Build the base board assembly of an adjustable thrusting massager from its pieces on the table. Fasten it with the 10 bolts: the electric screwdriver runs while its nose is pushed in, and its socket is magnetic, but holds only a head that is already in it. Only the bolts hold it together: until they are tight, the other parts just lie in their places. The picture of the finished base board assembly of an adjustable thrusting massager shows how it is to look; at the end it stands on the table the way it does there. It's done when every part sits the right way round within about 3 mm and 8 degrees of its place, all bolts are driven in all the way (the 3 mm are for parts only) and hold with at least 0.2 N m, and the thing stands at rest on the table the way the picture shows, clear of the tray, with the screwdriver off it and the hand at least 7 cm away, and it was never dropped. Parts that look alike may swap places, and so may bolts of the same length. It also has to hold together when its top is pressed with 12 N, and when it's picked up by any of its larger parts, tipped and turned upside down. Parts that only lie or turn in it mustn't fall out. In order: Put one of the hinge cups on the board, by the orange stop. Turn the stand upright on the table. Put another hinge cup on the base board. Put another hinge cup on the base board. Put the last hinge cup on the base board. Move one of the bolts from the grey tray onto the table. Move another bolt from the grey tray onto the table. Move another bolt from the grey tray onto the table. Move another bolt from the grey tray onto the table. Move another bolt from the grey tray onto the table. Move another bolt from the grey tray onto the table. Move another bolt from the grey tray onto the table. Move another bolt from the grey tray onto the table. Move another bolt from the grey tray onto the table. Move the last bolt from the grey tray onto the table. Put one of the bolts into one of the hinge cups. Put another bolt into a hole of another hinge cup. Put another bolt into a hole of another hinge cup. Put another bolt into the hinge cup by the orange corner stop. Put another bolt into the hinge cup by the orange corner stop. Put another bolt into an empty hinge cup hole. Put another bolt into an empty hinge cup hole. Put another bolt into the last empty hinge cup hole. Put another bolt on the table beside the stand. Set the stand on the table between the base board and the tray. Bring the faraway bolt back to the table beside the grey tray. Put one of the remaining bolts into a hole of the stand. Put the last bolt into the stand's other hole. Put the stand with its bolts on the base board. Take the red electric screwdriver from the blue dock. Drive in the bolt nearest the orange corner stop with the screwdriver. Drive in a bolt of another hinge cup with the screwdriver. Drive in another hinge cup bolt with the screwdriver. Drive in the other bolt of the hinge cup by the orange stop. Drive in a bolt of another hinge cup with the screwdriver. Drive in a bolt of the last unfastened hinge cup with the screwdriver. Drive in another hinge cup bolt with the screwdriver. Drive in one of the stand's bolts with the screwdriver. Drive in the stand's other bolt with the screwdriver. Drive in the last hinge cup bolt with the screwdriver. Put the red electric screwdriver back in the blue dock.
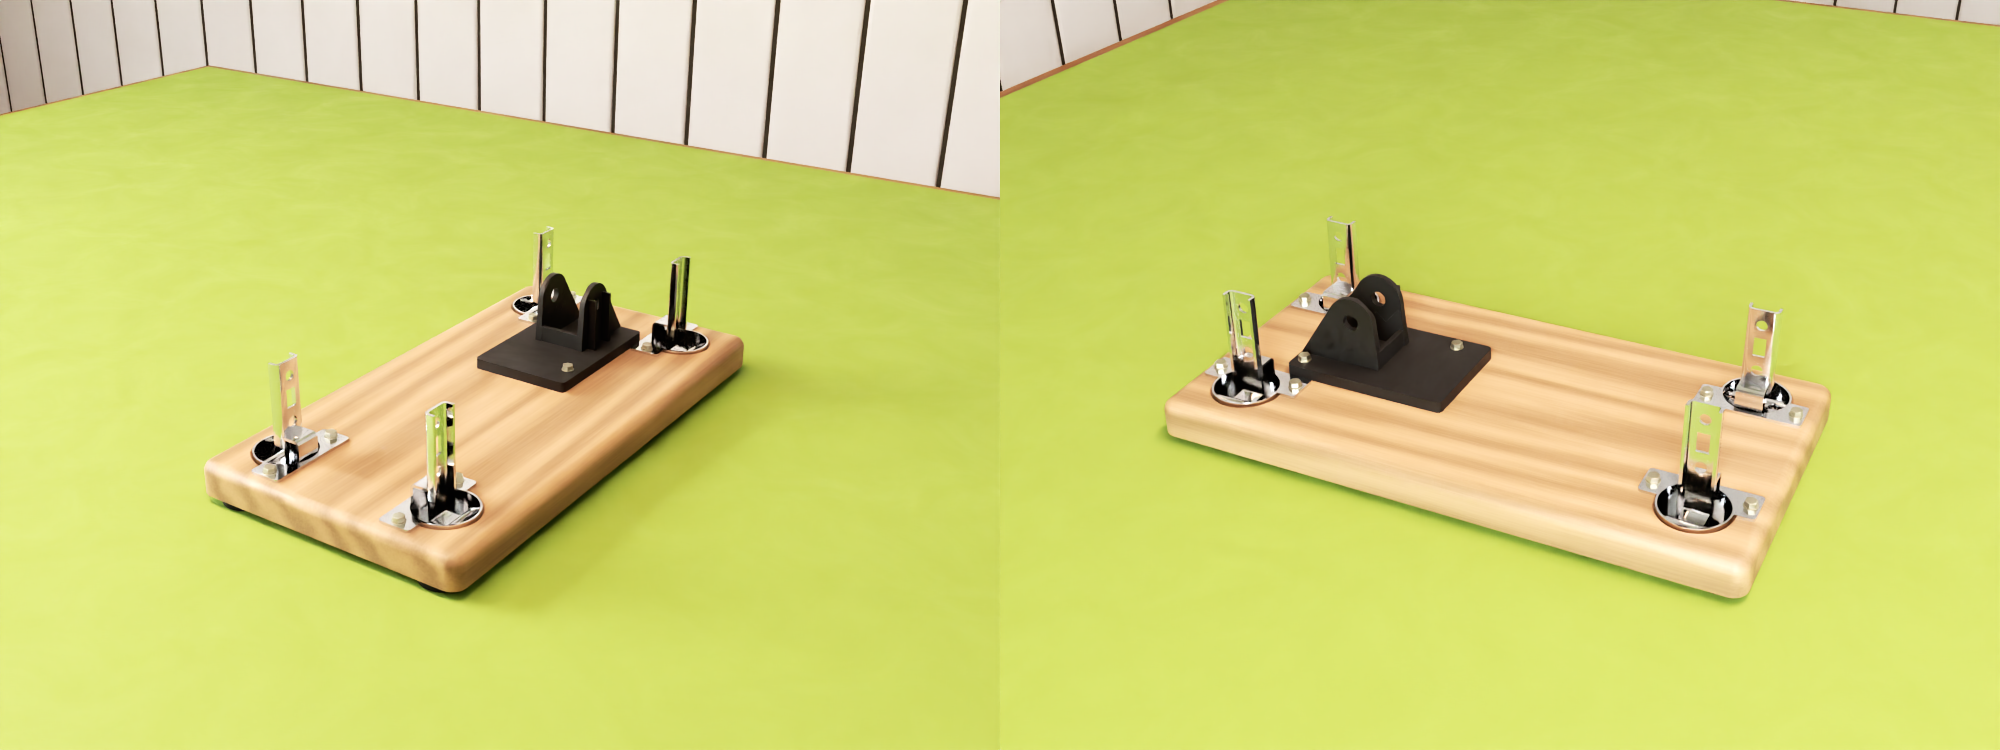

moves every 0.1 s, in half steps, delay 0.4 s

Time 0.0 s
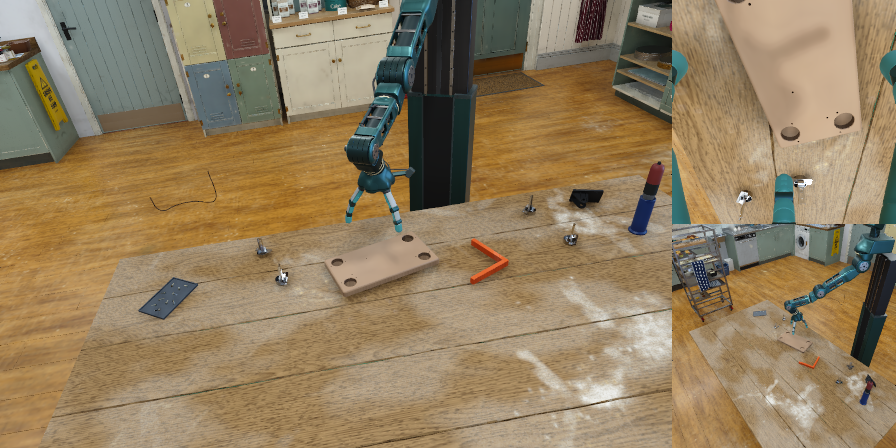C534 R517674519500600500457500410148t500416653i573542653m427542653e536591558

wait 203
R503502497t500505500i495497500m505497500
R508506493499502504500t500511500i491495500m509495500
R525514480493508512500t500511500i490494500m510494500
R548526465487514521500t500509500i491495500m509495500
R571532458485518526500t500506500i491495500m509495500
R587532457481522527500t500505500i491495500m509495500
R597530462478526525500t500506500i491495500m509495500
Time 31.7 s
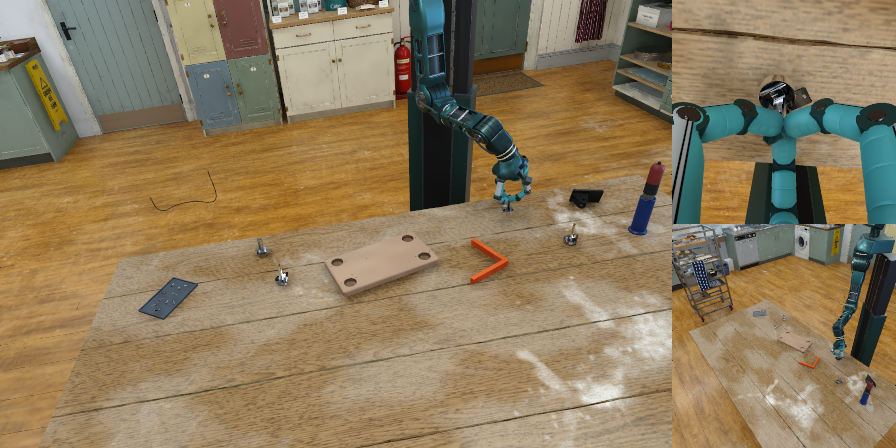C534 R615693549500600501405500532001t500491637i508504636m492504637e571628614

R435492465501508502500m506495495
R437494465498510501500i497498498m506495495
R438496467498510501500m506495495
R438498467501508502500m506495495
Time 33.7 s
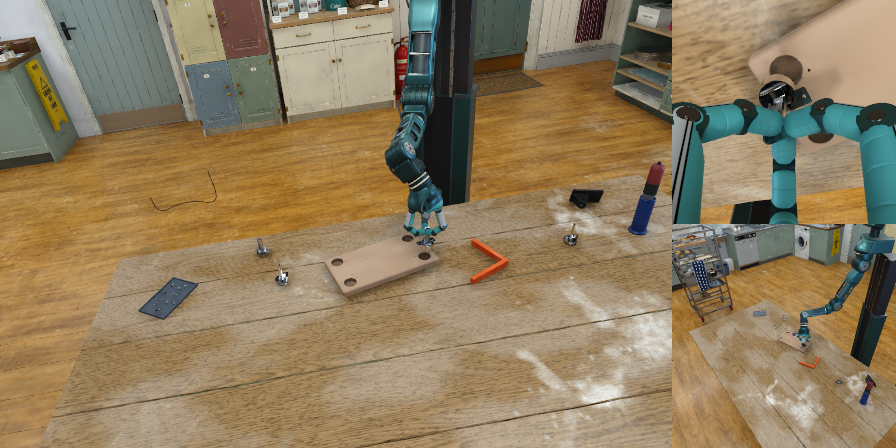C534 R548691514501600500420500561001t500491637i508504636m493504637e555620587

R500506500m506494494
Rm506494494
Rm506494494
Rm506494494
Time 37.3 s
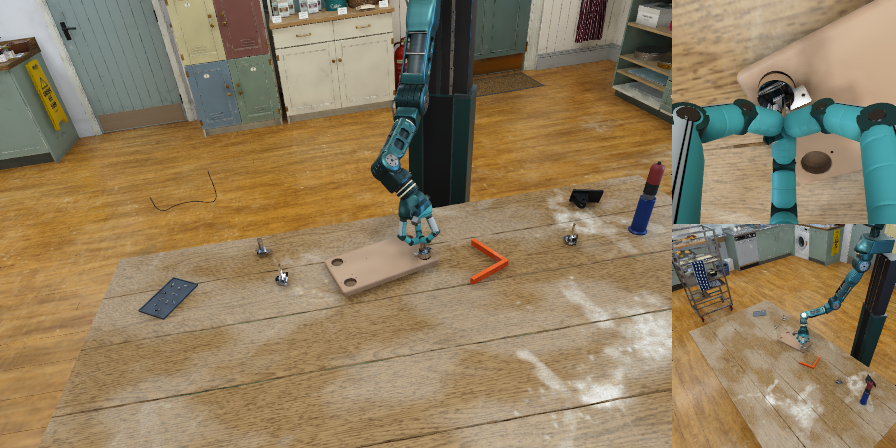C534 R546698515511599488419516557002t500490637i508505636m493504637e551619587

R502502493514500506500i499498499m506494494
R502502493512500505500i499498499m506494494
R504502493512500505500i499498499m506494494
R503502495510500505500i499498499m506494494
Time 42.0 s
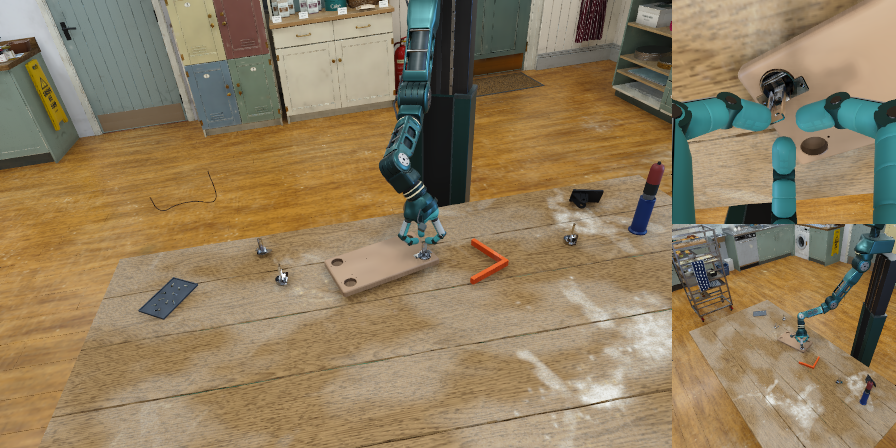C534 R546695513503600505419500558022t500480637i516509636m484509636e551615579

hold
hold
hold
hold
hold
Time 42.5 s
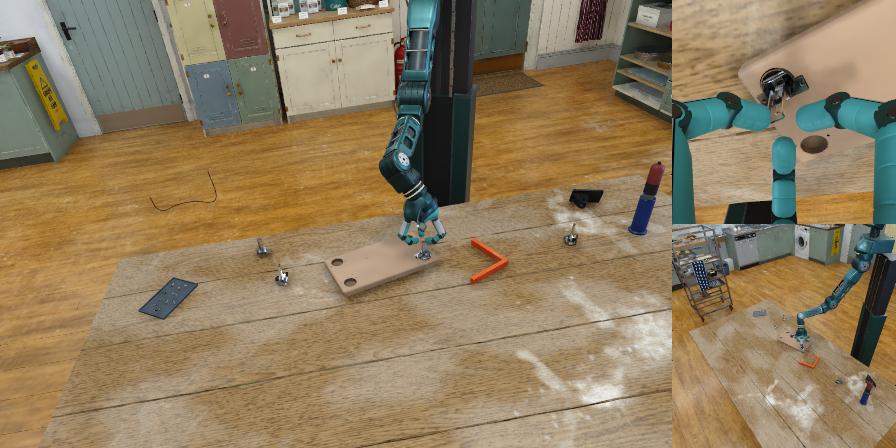C534 R546695513503600505419499558022t500480637i516509636m484509636e551615578

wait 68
R500498500
R500494500
R500486500
R500476500
R501474502
R501480502
R500486500
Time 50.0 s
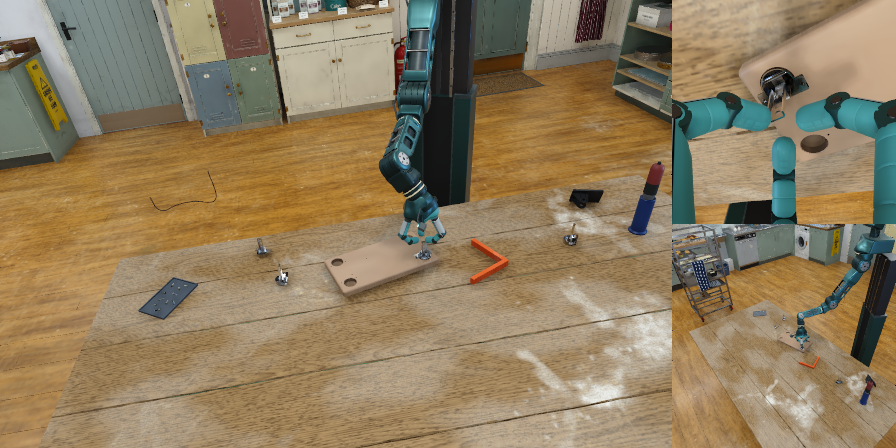C534 R546694513503600505419499558022t500480637i516509636m484509636e551615578

R500494500
hold
hold
hold
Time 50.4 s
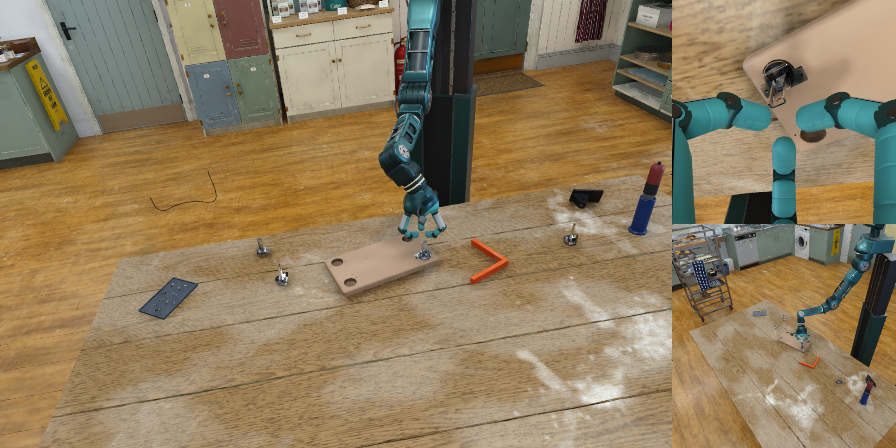C534 R546690513503600505419500558022t500480637i516509636m484509636e552616580

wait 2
R502500499 B504500505
R513500496500498500500 B514500518
R533502492500492500500 B527501535
R548504485500488500500 B538502551
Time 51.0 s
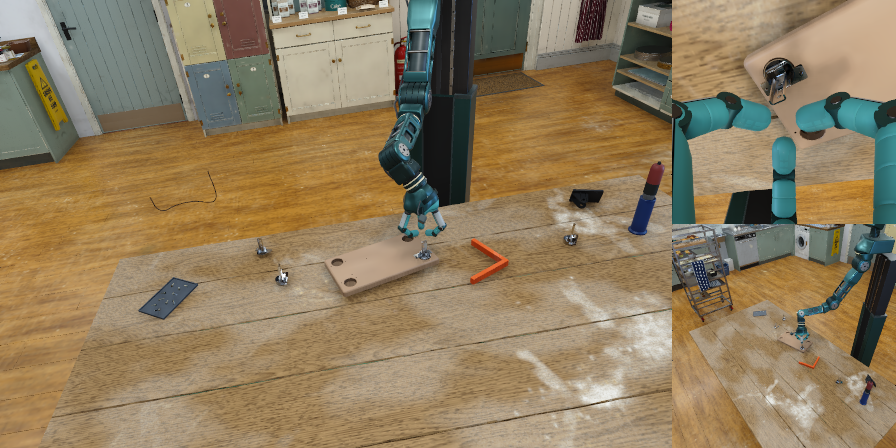C534 R546689513503600505419499558022t500480637i516509636m484509636e552616580

R554506486502486499500 B546503560
R545504490502490499500 B550503564
R531502499500494500500 B549503563
R511498503 B544502557
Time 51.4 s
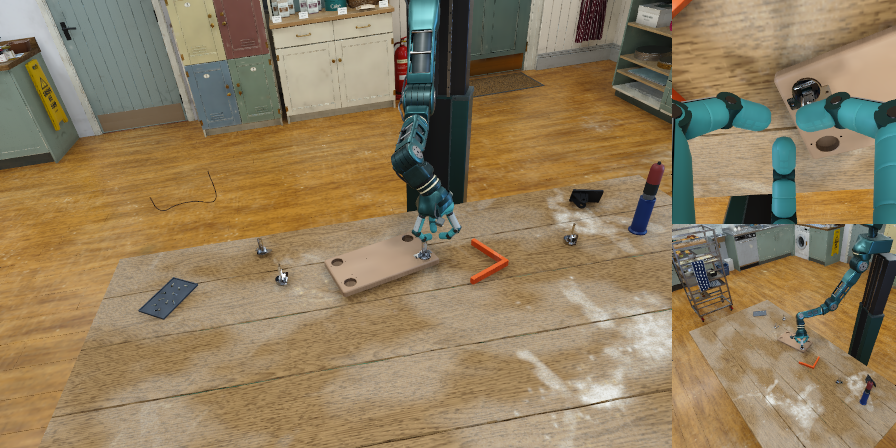C534 R558688504503600505413500549022t500480637i516509636m484509636e554616574

R493496504500502500500 B536502546
R473496500500506500500 B524501531
R455498497500510500500 B510500513
R444496496498514501500
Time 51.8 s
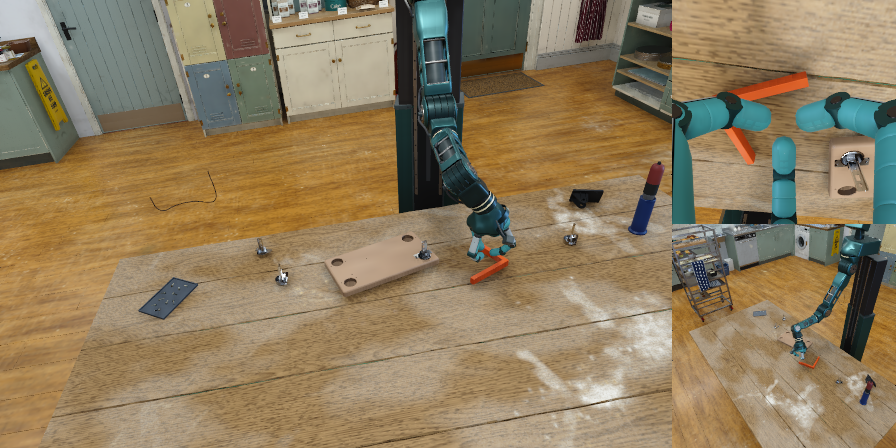C534 R585689483501600506403499525022t500480637i516509636m484509636e564616551

R449496499498512499500
R469496501
R487500498500502500500
R496504495
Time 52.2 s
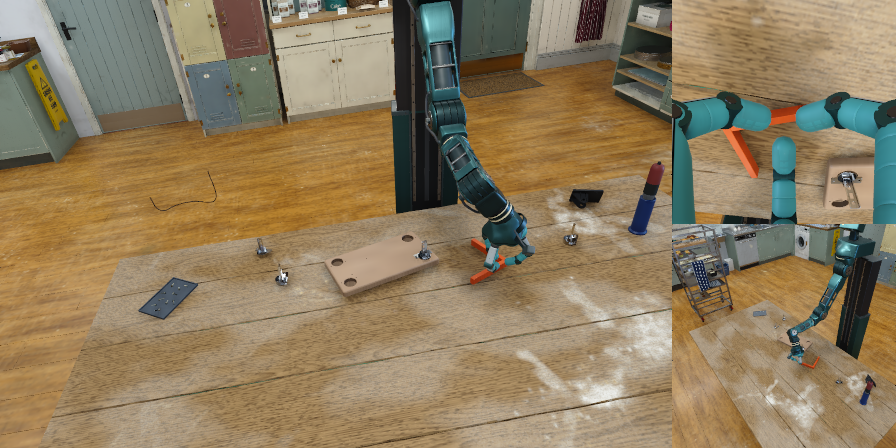C534 R587689474501600507403499523022t500480637i516509636m484509636e567616539

hold
hold
hold
hold
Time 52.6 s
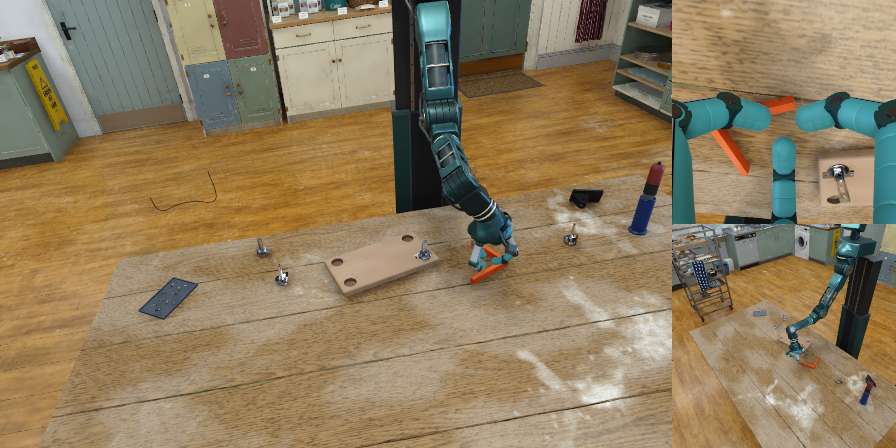C534 R581689475502600506404500527022t500480637i516509636m484509636e563616540

hold
hold
hold
hold
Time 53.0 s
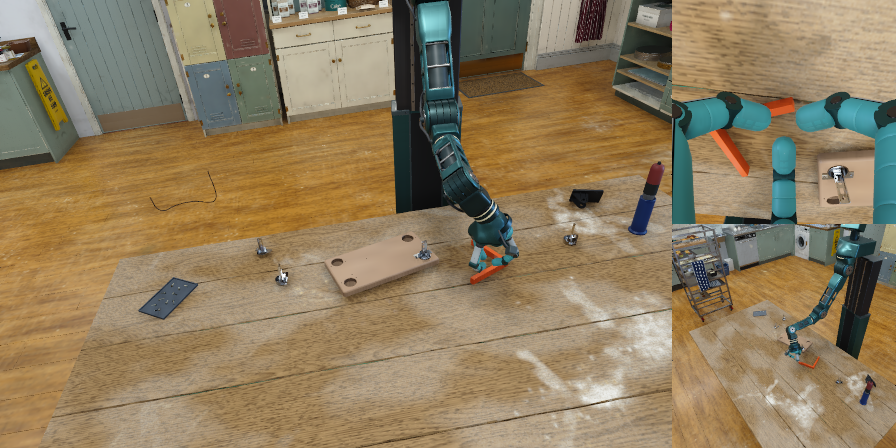C534 R581689475501600506404500527022t500480637i516509636m484509636e563616540

Re499512502
Re499522504
R500498500e500526506
Re499528504
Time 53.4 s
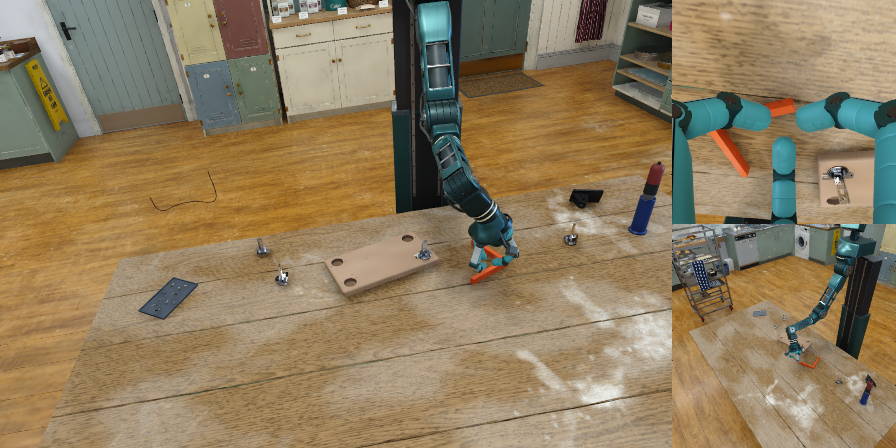C534 R581689474501600506404500527022t500480637i516509636m484509636e563616540

Re499530504
Re499534502
Re501536502
Re500540500
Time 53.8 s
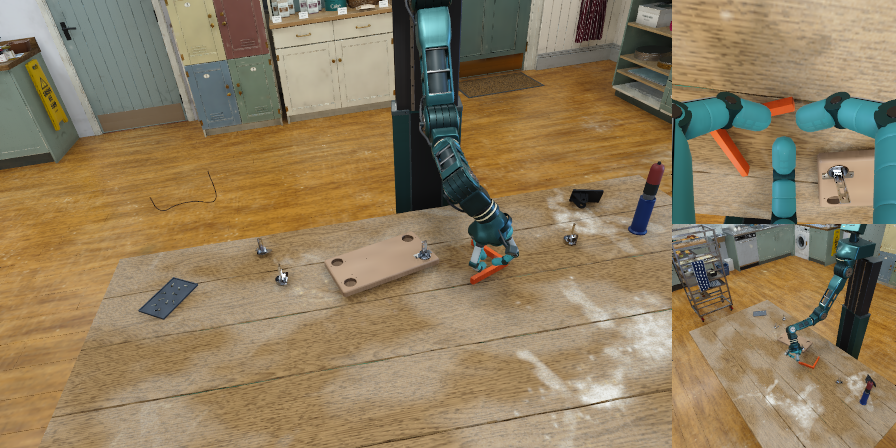C534 R581689475501600506404500527022t500480637i516509636m484509636e563620541

Re500542500
Re499542498
Re499542496
Re500540494
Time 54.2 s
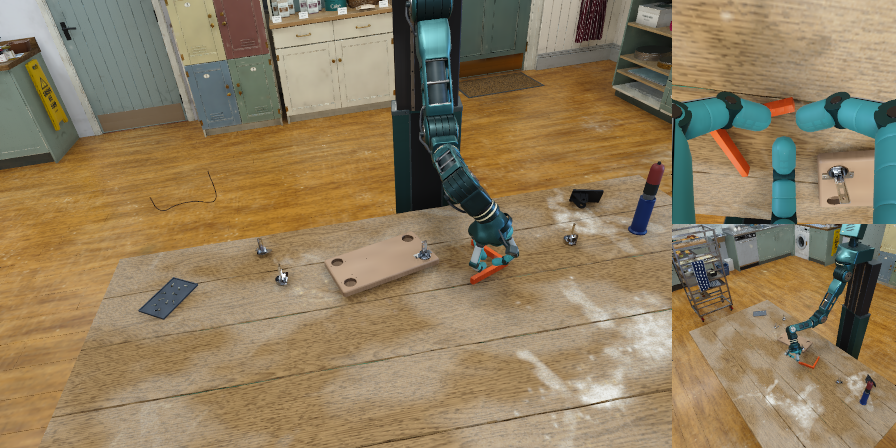C534 R581689475501600506404500527022t500480637i516509636m484509636e563627542

Re500540494
Re500538492
Re500538492
Re499534490
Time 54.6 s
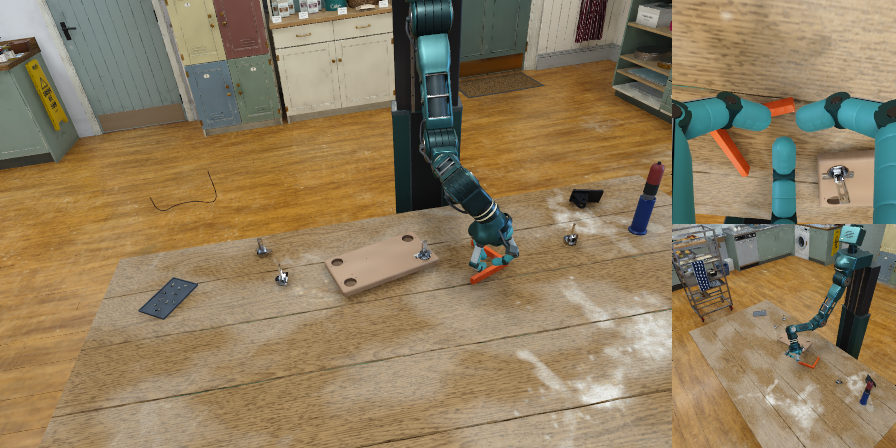C534 R581689475501600506404500527022t500480637i516509636m484509636e563637542

Re499532490
Re500528492
Re500526492
Re500522492
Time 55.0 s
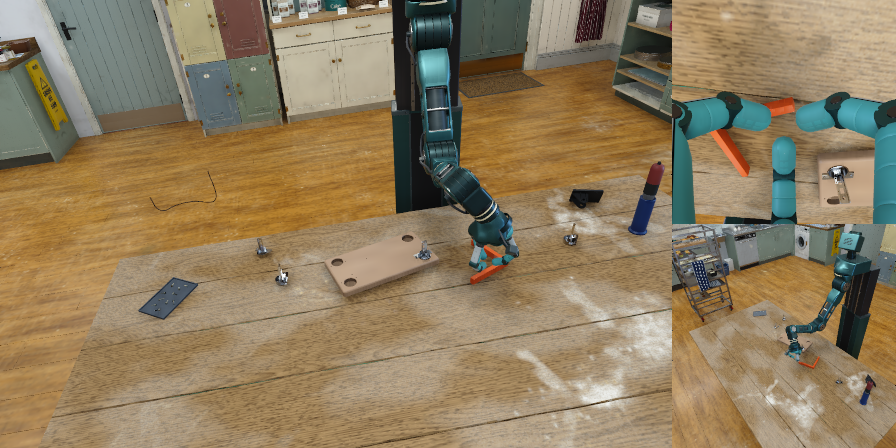C534 R581689474501600506404500527022t500480637i516509636m484509636e563645540

R500502500
Re500514494
hold
hold
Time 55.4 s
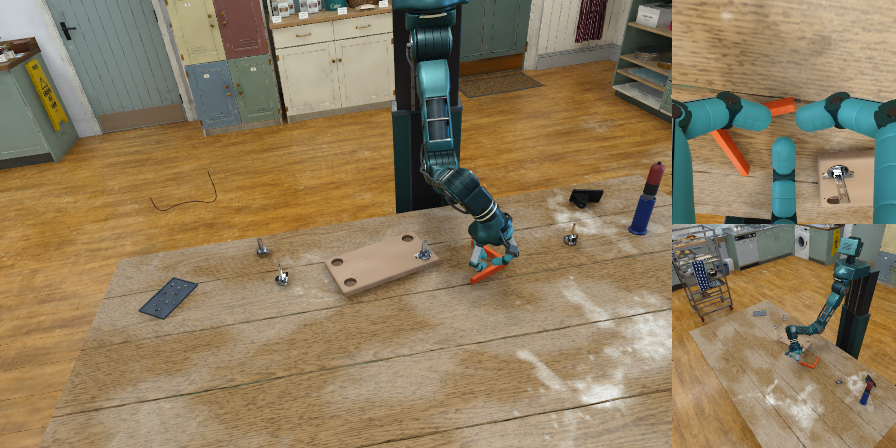C534 R581689475502600506404500527022t500480637i516509636m484509636e563652539

hold
hold
hold
hold
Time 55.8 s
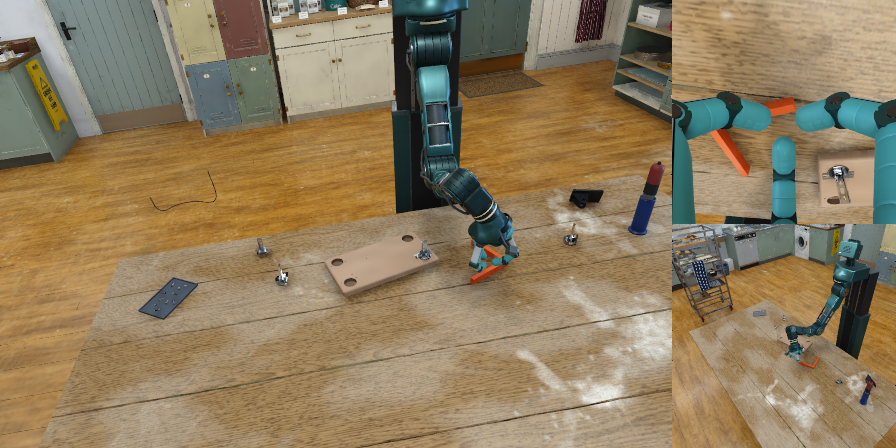C534 R581689475501600506404500527022t500480637i516509636m484509636e563655537

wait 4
R501500502t500497500i504502500m496502500
R506500506500498500500t500491500i508505500m492505500
R517500516500492500500t500486502i513507503m487507503
R538498535499484498500t500486507i515509510m485509510
R555498550499476498500t500485515i516509516m487507514
R567498561498470499500t500484513i515509512m488507511
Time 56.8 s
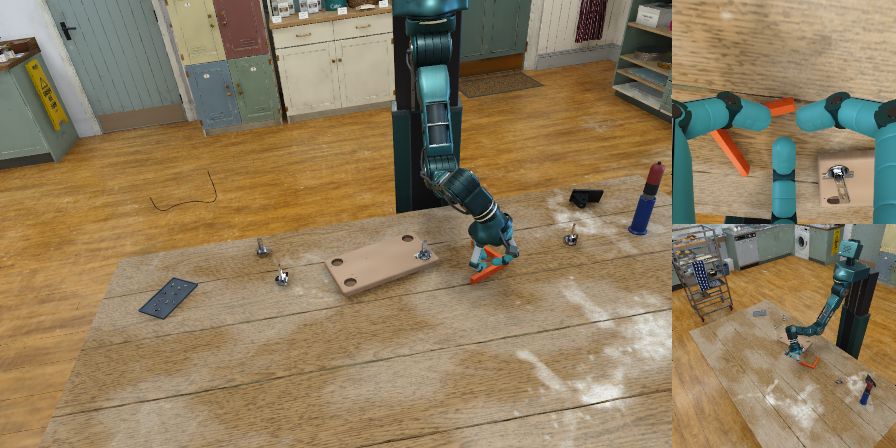C534 R581689475501600506404500527023t500480637i517510636m483510636e563655537

R572496566498468499500t500483508i515509507m484509507
R573494568499468498500t500481502i515509502m483510503
R575494569499468498500t500484499i514508500m484509501
R576494571499468498500t500488499m490506500
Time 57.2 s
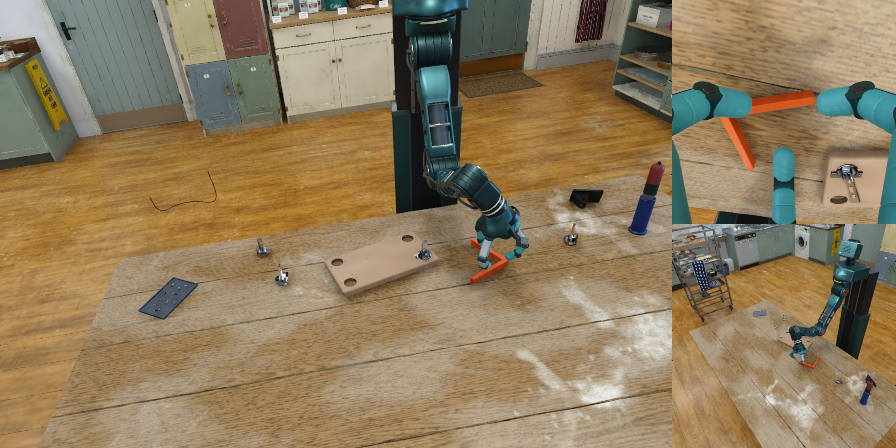C534 R589688481502600506401501516060t500463645i534520646m467519646e566657541

R576496571499468498500
R573498570499468498500i502501500
R573502570501468498500
R577502567499468498500
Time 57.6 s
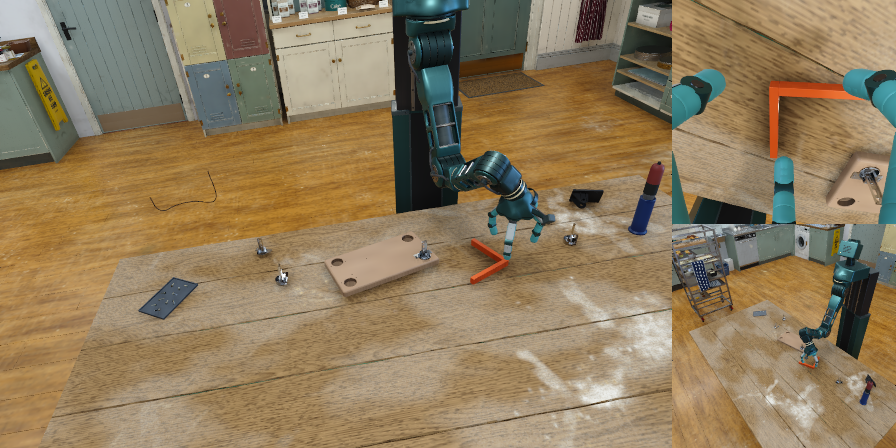C534 R605687496501600504400501492103t500440653i552530653m448530653e572661549

R578502564499468498500
R577502567499466498500
R575502567499466498500
R572500566500468500500
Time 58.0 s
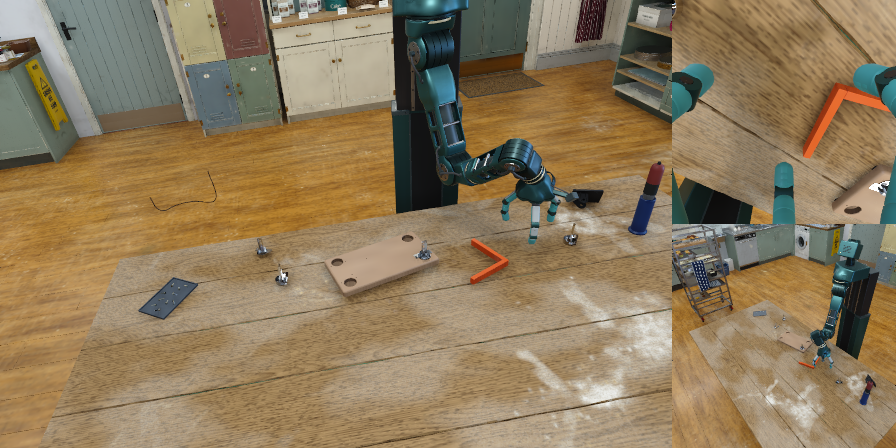C534 R621687512501600503405502468115t500434652i557533652m443533653e578662555

R572500566499468498500
R572502566499468498500
R572504566499468498500
R572504566499468498500
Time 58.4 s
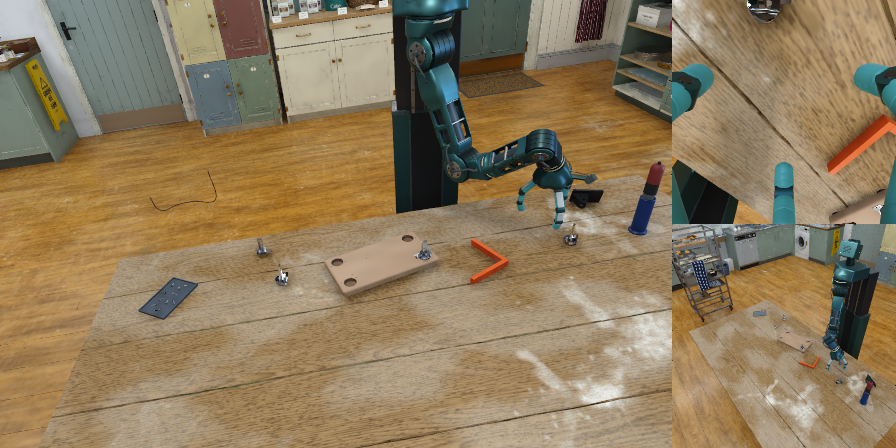C534 R638687526501600502417502445115t500434652i557533652m443533653e585662559

R573504568501468498500
R573506568500470500500
R572508566500470500500
R575506567499468498500
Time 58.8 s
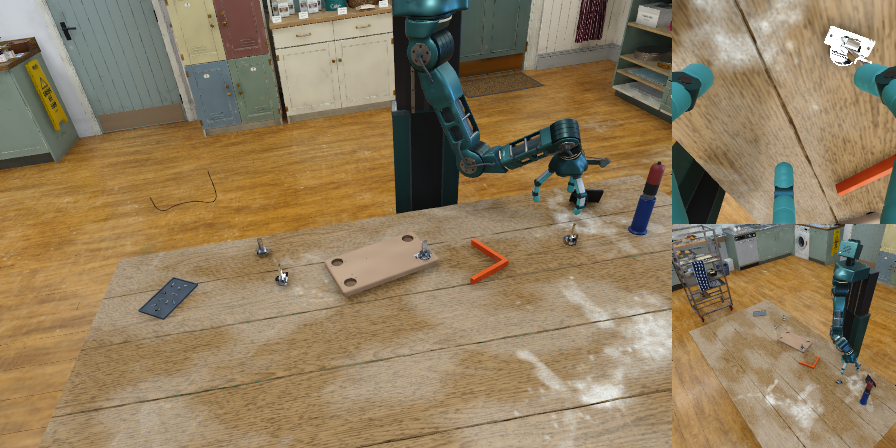C534 R654688541500600501433501426115t500434652i557533652m443533653e594660562

R575504567499468498500
R569504563499470498500
R557506552499476498500
R535508533499484498500
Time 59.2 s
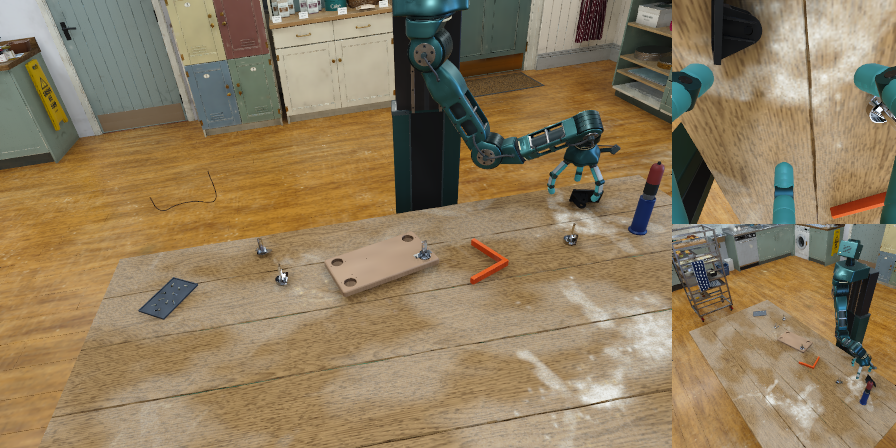C534 R670689556499600501452500412115t500434652i557533652m443533653e606655565

R515508516
R504508505502498499500
R502506499
hold
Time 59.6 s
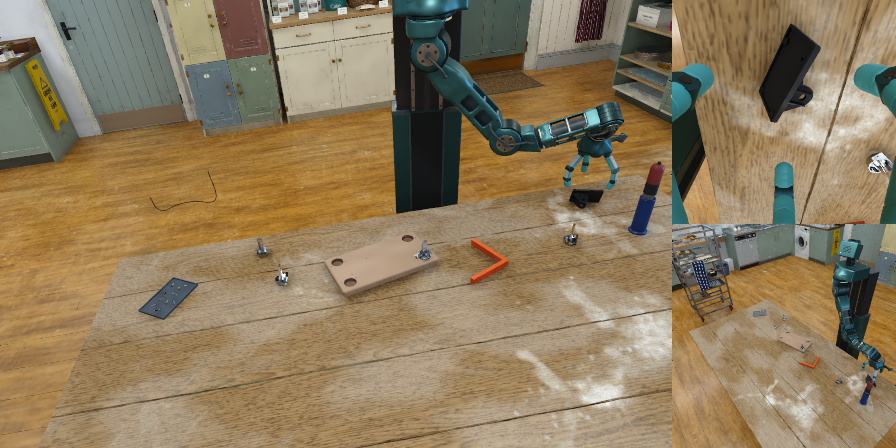C534 R685691569500600500472500404115t500434652i557533652m443533653e618648569

hold
hold
hold
hold
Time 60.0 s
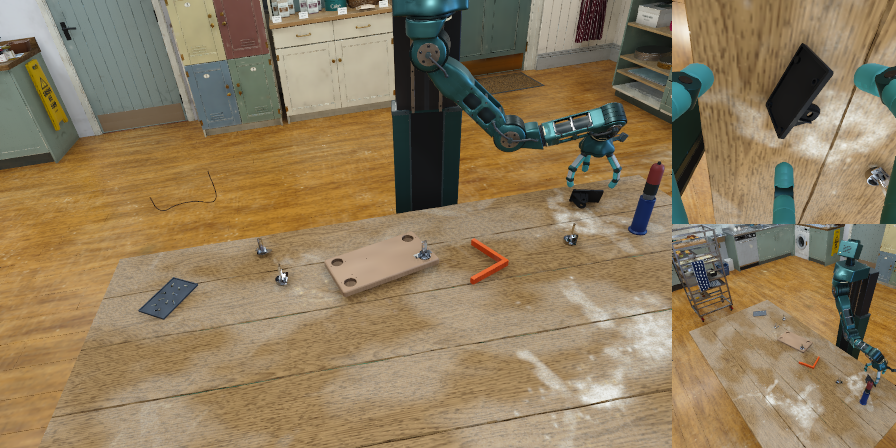C534 R687692571500600500476500403115t500434652i557533652m443533653e620646570

hold
hold
hold
hold
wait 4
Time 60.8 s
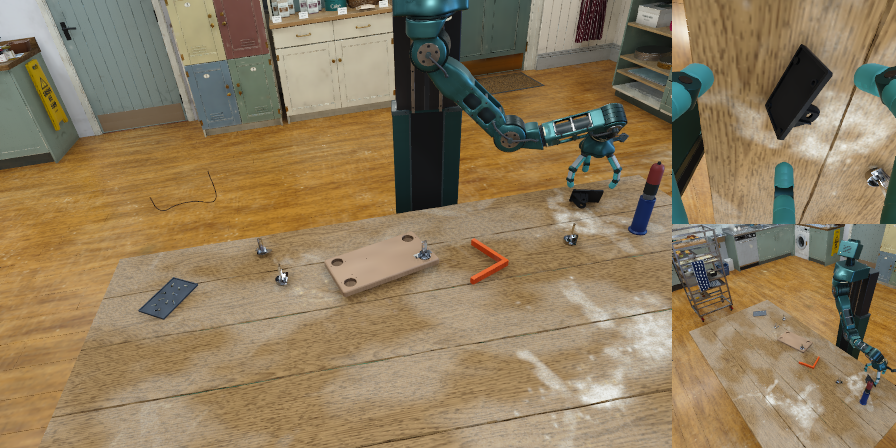C534 R687692571500600500475500403115t500434652i557533652m443533653e620646570

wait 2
R499504502
R500516508500498500500
R502526512
R502528514
R502526512
R500522508
R499516502
R500508500
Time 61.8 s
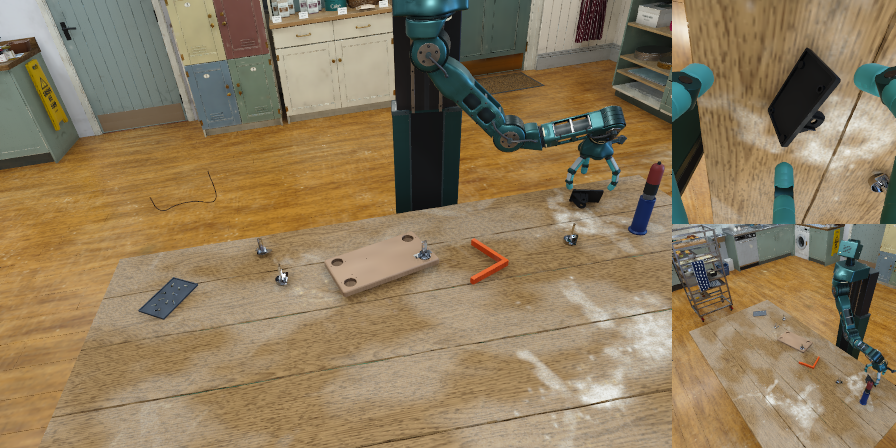C534 R687696573500600500476500403115t500434652i557533652m443533653e620647571

hold
hold
hold
hold
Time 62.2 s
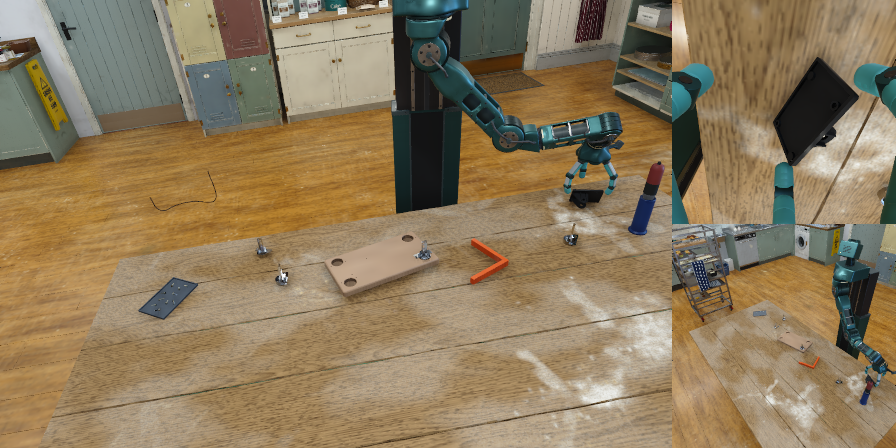C534 R688700574500600500476500403115t500434652i557533652m443533653e619647572

Rt500505500i498499500m502499500
Rt500507500i496497500m504498500
hold
Ri496497500m504498500
Ri496497500m504498500
Rm504498500
Rt500502500
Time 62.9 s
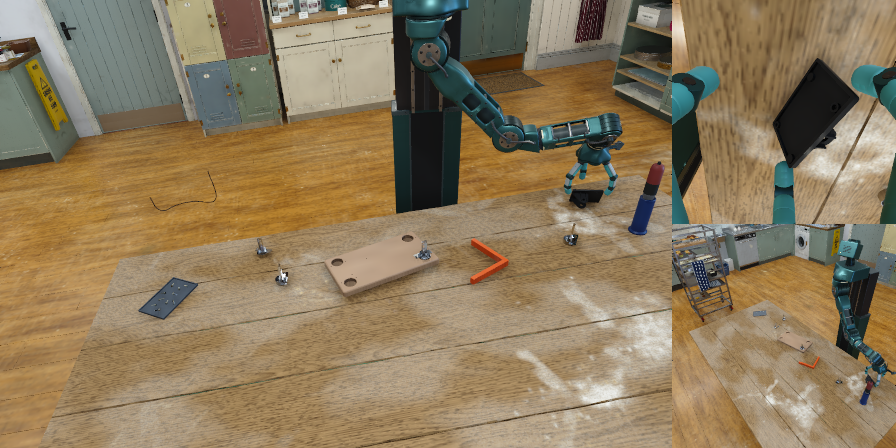C534 R688701574500600500476500403108t500439652i554531652m446531653e619647572

Rt500499500
Rt500501500i496497500m504498500
hold
hold
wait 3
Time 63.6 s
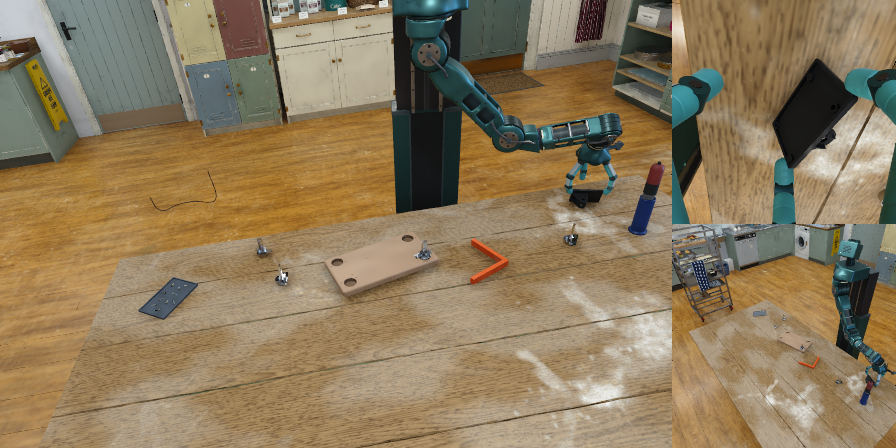C534 R688701574500600500476500403100t500442652i551529652m449529652e619647572

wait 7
R501502504492498500500
R502504512478498504500
R503506518471500507500
R505508517469500507500
R506508519476500505500
R507506523
R505506524
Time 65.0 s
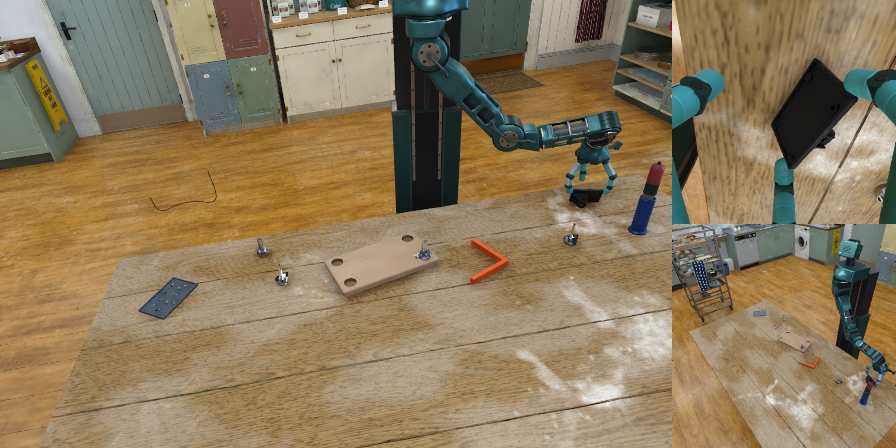C534 R688701575499600493477493403100t500442652i551529652m449529652e620647574

R505508524500500500500
R505508524504500499500
R504508522510500497500
R504508520515500495500
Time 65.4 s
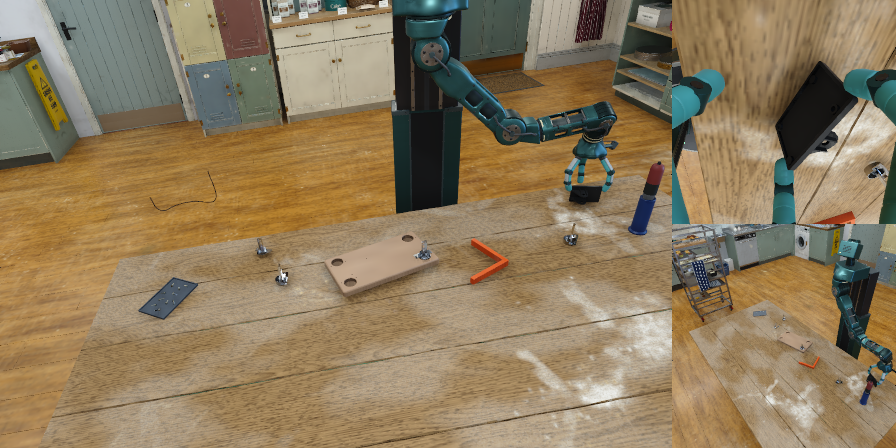C534 R689702579495597476478476406099t500442652i550529652m450529652e622646580

R503510518518500497500
R503512518518500497500
R503514516517500495500
R504516513517500495500
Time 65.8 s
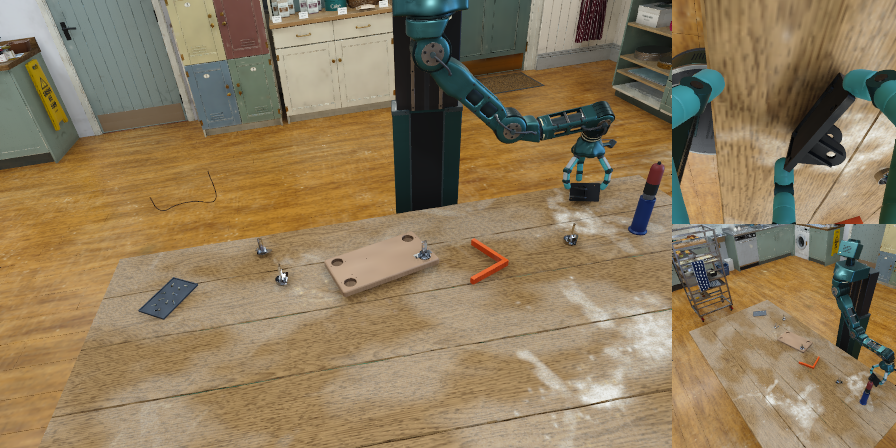C534 R690704584496598479477479405099t500442652i550529652m450529652e623645582

R503516511515500495500
R503514510511500497500e500506494
R502514506
R501508502
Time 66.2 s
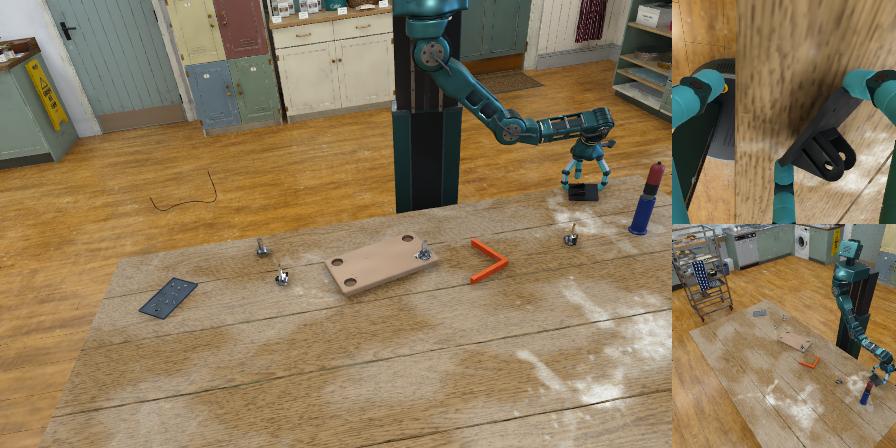C534 R691707589498600492477492403099t500442652i550529652m450529652e622646581

R502502501
hold
R500500500
hold
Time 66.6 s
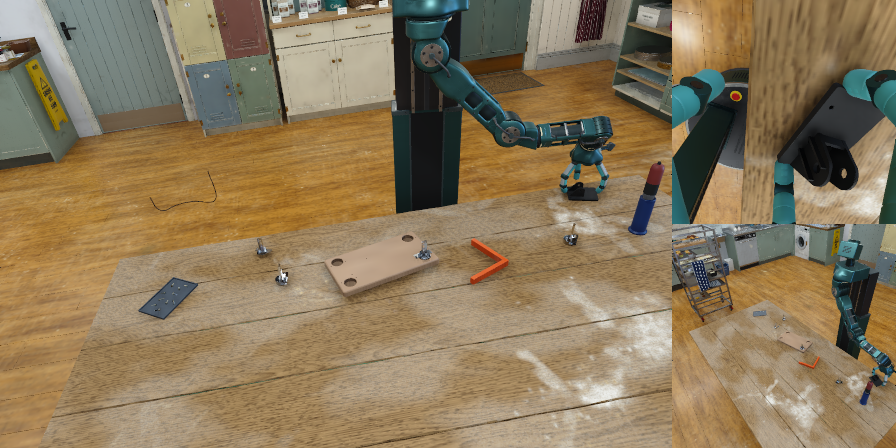C534 R691710591501600500477500403099t500442652i550529652m450529652e621647579

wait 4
Rt500499500
Rt500498500i500500501m501500500
Rt500497500i502501500m498501500
Ri503502500m497502500
hold
Rm497502500
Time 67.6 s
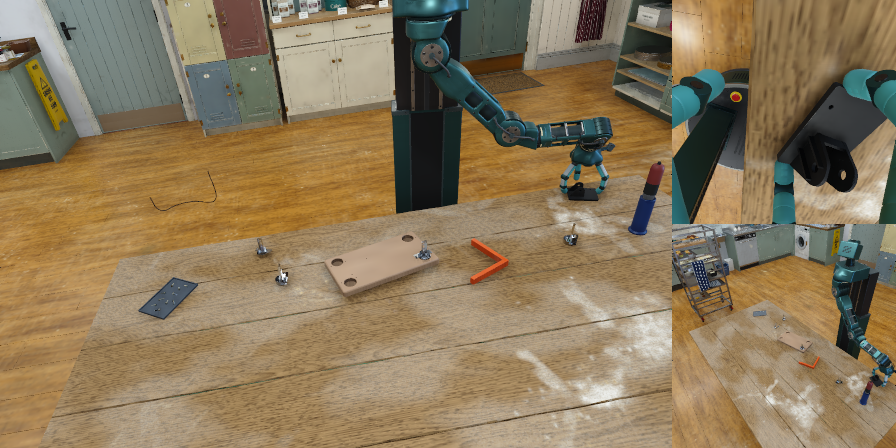C534 R692711591501600500477500403099t500442652i550529652m450529652e622647579

Rt500497500i503501500m497502500
hold
hold
hold
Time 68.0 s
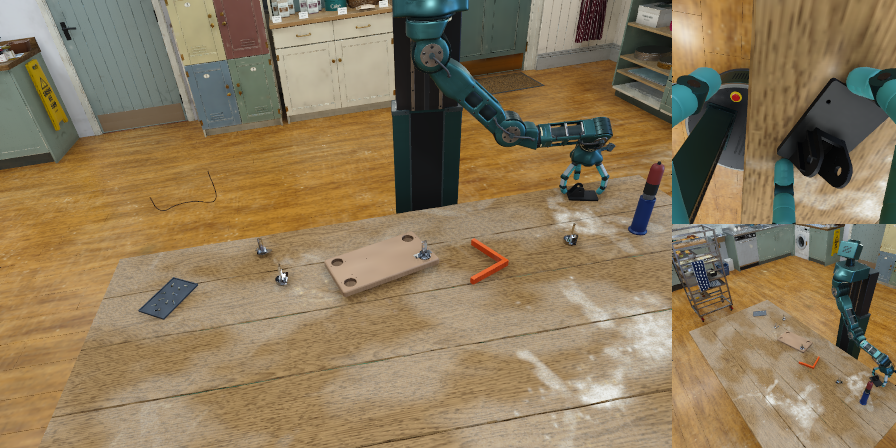C534 R692711591501600500477500403105t500439652i553530652m448530652e622647579

R500498500t500496500i503502500m497502500
R500494500
R499480496
R497464489
R495454483
R494450481
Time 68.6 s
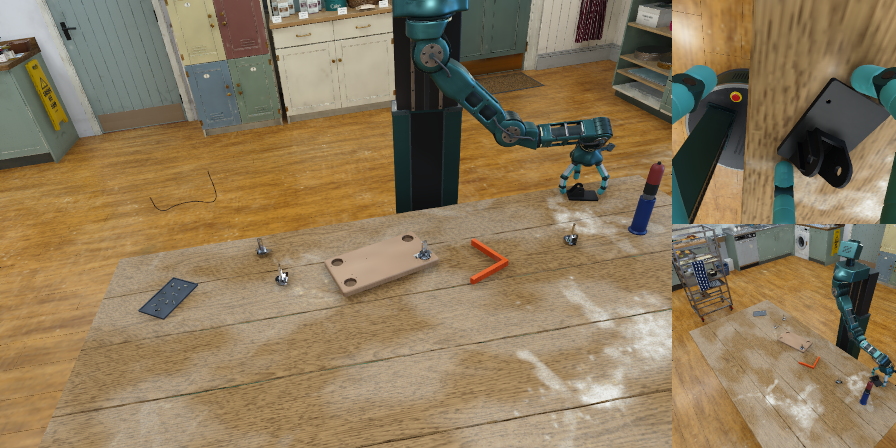C534 R692710591501600500477500403112t500436652i556532653m445532652e622647579

R494460487
hold
hold
R500500500
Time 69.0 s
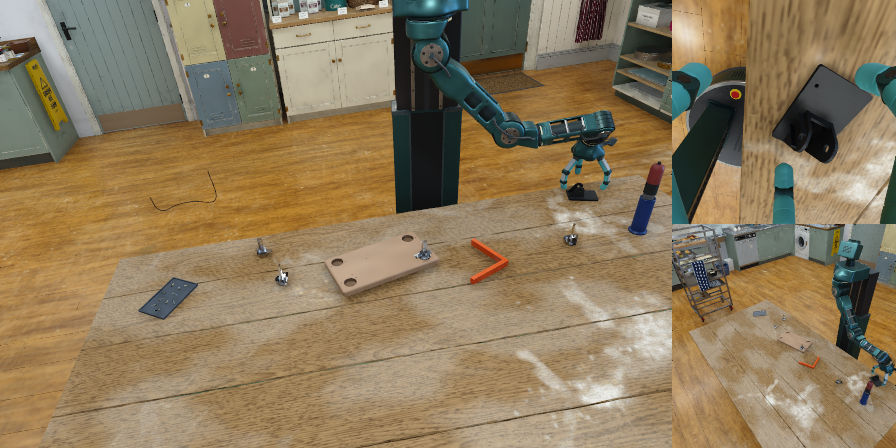C534 R691704589501600500477500403117t500433652i558533653m442533652e621647578

hold
hold
hold
hold
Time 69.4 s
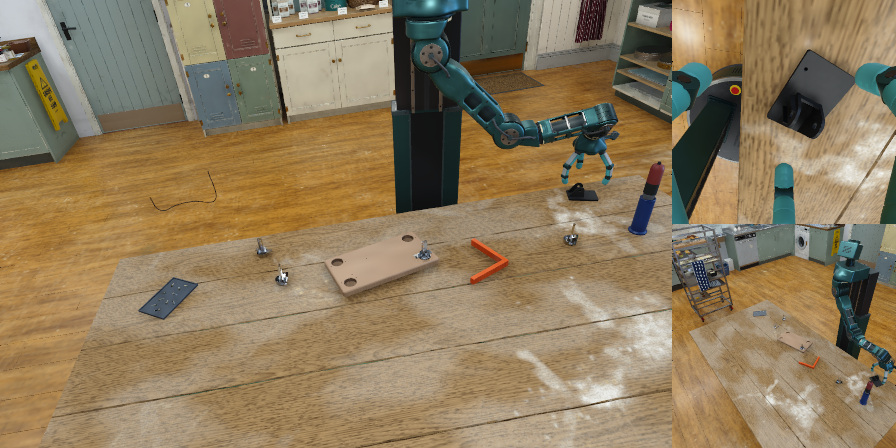C534 R690698587501600500477500403117t500433652i558533653m442533652e621647578

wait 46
Rt500504500i499500500m501499500
R497498497501502502500t500510500i494497500m506497500
R493496492501506502500t500514500i490494500m510494500
R485490471500518500500t500510500i490494500m511494500
R472486448500530500500i490494500m511494500
R463478432500538500500t500502500i490494500m510494500
R458474423500544500500t500503500i490494497m510494496
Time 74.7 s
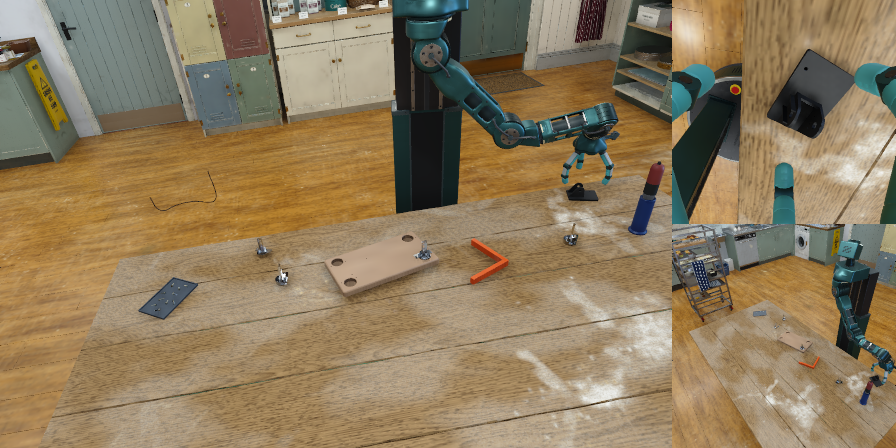C534 R690698587500600500476500403112t500437652i556533653m444532652e621647578

R455476413500548500500t500506500i490494492m510494491
R455480407498550501500t500510498i490494488m510494487
R454486403499552502500t500512493i489494487m510494488
R453490408501552502500t500512489i490494491m510494492
